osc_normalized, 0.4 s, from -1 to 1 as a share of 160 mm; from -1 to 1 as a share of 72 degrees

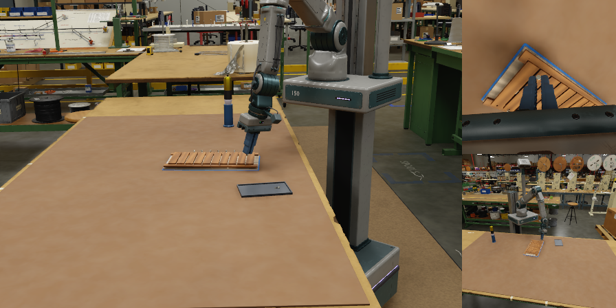R 517 -18 65, 10 -24 -96, 98 -14 14, 6. Base. Camera 1823 1027 547, -73 -62 -28, -65 76 -2

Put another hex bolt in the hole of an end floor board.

[-0.436, -0.310, 0.028, 0.314, -0.060, -0.237, 0.99, 0.000, 0.000, 0.000]
